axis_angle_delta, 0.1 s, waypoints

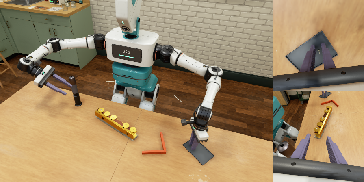R 459 -251 215, -15 81 -56, 97 0 -26, 50. L 436 515 17, 0 0 -100, -89 -46 0, 20. Base. Camera 1102 401 895, -73 -25 -64, -34 94 2

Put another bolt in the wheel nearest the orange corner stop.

right position: 0.0 0.0 0.0; rotation: -0.21 0.20 -0.96 0.5
left position: 0.0 0.0 -0.3; rotation: 0.02 -0.13 -0.99 0.3
base: 0.0 0.0 0.0
